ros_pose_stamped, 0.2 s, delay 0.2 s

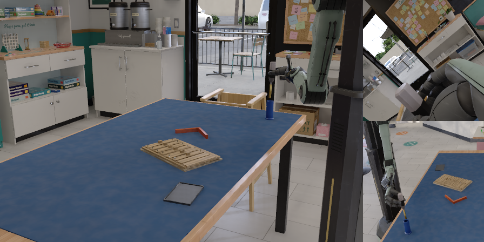R 753 -319 266, 93 30 -19, 31 -95 0, 23, tips 19 37 147, 31 80 149, 7 79 149, -13 51 68. Base. Camera -989 1131 637, 86 -43 -28, -45 -89 -1
pose: {position: {x: 0.7530, y: -0.3189, z: 0.2657}, orientation: {x: -0.764, y: -0.119, z: -0.627, w: 0.099}}
gripper: {position: 0.0232}
thumb: {thumb_x: 0.0189, thumb_y: 0.0374, thumb_z: 0.1472}
index: {index_x: 0.0306, index_y: 0.0801, index_z: 0.1494}
middle: {middle_x: 0.0075, middle_y: 0.0794, middle_z: 0.1489}
ring: {ring_x: -0.0134, ring_y: 0.0513, ring_z: 0.0676}
base: {forward: 0.0000, left: 0.0000, turn_left: 0.000}

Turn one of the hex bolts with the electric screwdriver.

pose: {position: {x: 0.7527, y: -0.3183, z: 0.2695}, orientation: {x: -0.760, y: -0.122, z: -0.630, w: 0.100}}
gripper: {position: 0.0086}
thumb: {thumb_x: 0.0251, thumb_y: 0.0715, thumb_z: 0.1331}
index: {index_x: 0.0285, index_y: 0.0620, index_z: 0.1437}
middle: {middle_x: 0.0076, middle_y: 0.0631, middle_z: 0.1425}
ring: {ring_x: -0.0134, ring_y: 0.0511, ring_z: 0.0673}
